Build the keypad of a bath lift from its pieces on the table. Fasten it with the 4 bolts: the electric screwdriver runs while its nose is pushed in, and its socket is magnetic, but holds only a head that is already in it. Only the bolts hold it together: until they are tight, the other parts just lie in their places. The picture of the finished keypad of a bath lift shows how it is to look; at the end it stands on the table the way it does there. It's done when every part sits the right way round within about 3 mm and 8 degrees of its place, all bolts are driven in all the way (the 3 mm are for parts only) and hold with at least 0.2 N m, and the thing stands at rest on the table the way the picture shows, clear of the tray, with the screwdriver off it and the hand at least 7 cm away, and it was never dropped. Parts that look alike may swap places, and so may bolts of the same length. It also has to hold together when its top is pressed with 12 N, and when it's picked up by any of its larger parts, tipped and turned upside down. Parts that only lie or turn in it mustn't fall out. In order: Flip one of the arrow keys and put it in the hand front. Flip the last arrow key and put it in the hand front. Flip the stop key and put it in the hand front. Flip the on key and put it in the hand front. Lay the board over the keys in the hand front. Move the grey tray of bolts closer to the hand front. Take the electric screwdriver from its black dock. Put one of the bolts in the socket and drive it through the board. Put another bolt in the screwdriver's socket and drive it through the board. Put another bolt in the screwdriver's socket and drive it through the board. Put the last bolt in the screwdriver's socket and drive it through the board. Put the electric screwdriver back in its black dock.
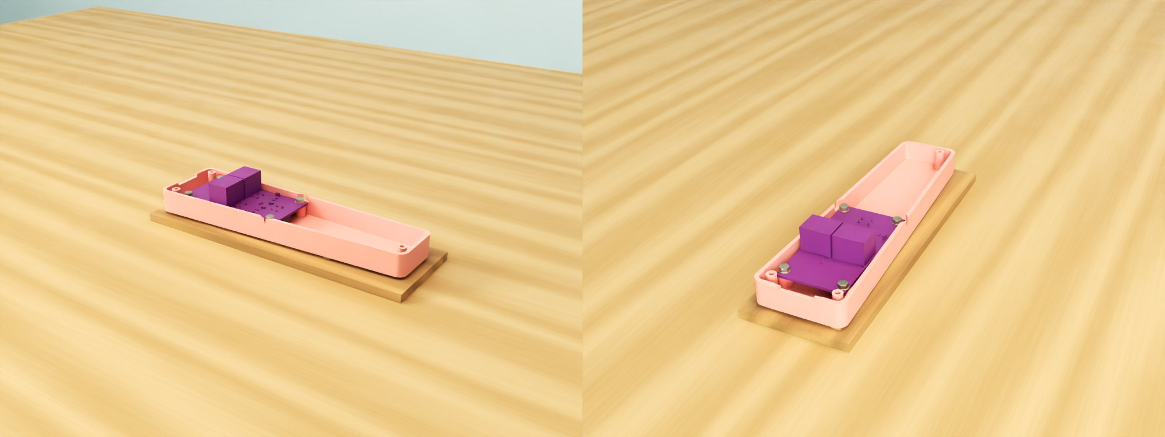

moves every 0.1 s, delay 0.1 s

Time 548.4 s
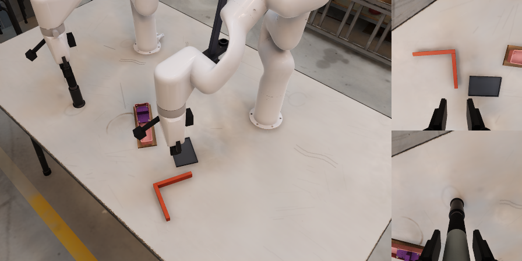C549 R383703501499600499454501589046e442607584 L481704412500600500470500595028e562607473

R500467499
R499467500
R499472500
R499479500
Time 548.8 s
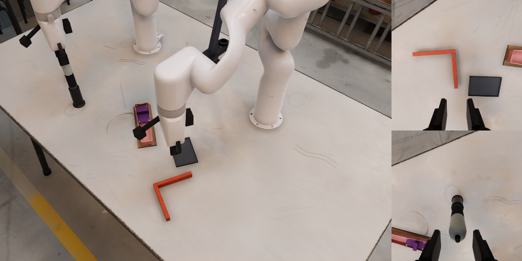C549 R383690501499600499454501589046e447607585 L481704412500600500470500595028e562607473

R500489500
hold
hold
hold
